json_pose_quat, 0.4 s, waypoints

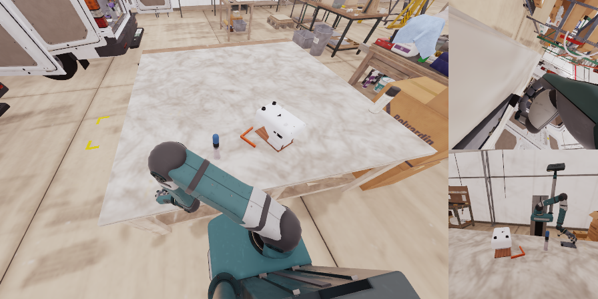R 376 430 32, 89 28 -36, -33 94 -9, 0, tips 19 41 106, 19 53 107, 7 45 63. Base. Camera 13 161 800, 59 -10 -80, -17 -99 0
{"arm": {"position": [0.376, 0.430, 0.032], "rotation": [0.563, -0.165, 0.807, 0.058], "gripper": 0.000, "thumb": [0.019, 0.041, 0.106], "index": [0.019, 0.053, 0.107], "middle": [0.007, 0.045, 0.063]}, "base": [0.000, 0.000, 0.000]}

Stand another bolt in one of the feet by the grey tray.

{"arm": {"position": [0.376, 0.430, 0.029], "rotation": [0.564, -0.164, 0.807, 0.057], "thumb": [0.019, 0.044, 0.104], "index": [0.020, 0.050, 0.105]}}
